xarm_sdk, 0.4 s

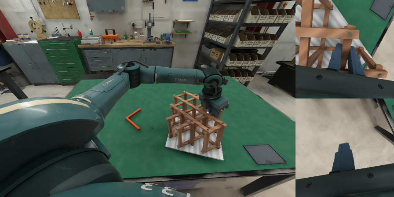R 399 -290 273, 0 0 -100, 94 34 0, 0. L 573 68 196, 28 -28 -92, -49 -86 11, 14. Base. Head 42 38. Camera 94 58 573, 59 53 -62, 67 -74 0
right.set_servo_cartesian([399.1, -289.5, 272.6, -179.9, -0.3, 109.9])
right.set_gripper_position(0)
left.set_servo_cartesian([572.8, 68.5, 196.4, 172.9, -22.1, -26.9])
left.set_gripper_position(110)
base.move(0.0, 0.0, 0.0)
head.move(41.9, 38.0)

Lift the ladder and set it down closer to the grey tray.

right.set_servo_cartesian([398.4, -289.4, 272.7, -179.9, -0.3, 110.0])
left.set_servo_cartesian([577.9, 53.1, 179.3, 177.1, -18.1, -28.3])
left.set_gripper_position(0)
head.move(41.8, 38.0)
